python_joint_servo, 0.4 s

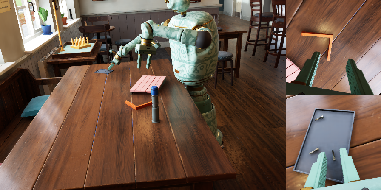R joints 41 74 -53 89 48 -42 -111, 553 -558 27, 64 -24 -73, -35 -94 0, 24. L joints 115 63 -89 108 128 -112 2, 514 321 271, 21 0 -98, 96 17 21, 47. Torso joints 260. Base. Camera 936 1638 683, -27 -88 -39, -95 32 -6
right.servo_j([0.709, 1.298, -0.922, 1.554, 0.841, -0.740, -1.936])
right.gripper.move(0.024)
left.servo_j([2.002, 1.092, -1.559, 1.886, 2.230, -1.951, 0.032])
left.gripper.move(0.047)
torso.move(0.260)
base.move(0.000, 0.000, 0.000)

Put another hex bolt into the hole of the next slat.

right.servo_j([0.708, 1.291, -0.924, 1.545, 0.836, -0.734, -1.941])
